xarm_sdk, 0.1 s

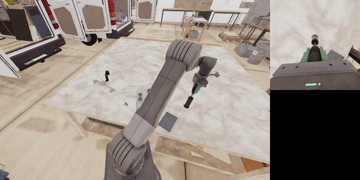R 423 -544 200, -1 -1 -100, -98 18 1, 32. Base. Camera -86 -14 735, 73 -9 -68, -13 -99 0
arm.set_servo_cartesian([422.5, -544.1, 199.8, 179.6, -0.9, -100.3])
arm.set_gripper_position(250)
base.move(0.0, 0.0, 0.0)

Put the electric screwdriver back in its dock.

arm.set_servo_cartesian([422.5, -545.0, 170.6, 179.6, -1.0, -100.4])
arm.set_gripper_position(0)
base.move(0.1, 0.2, 0.0)
